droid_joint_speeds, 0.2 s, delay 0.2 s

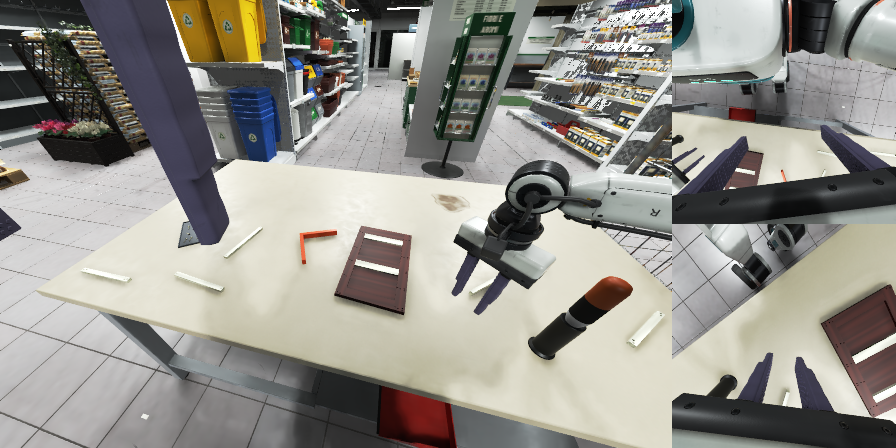R joints 107 53 -109 107 -82 82 -75, 446 -260 119, 0 0 -100, 82 58 0, 39. L joints 137 38 -77 105 -38 115 -91, 261 158 443, 0 0 -100, -9 100 0, 128. Torso joints 304. Base. Head 2 38. Camera 157 5 527, 79 3 -61, 4 -100 0

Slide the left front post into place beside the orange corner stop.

[0.07, 0.38, -0.03, 0.25, -0.07, 0.09, 0.08, 0.69, -0.09, -0.19, 0.04, -0.12, -0.11, -0.04, -0.15, 0.00, 0.000, 0.000, 0.000, 0.07, 0.00, 0.00]
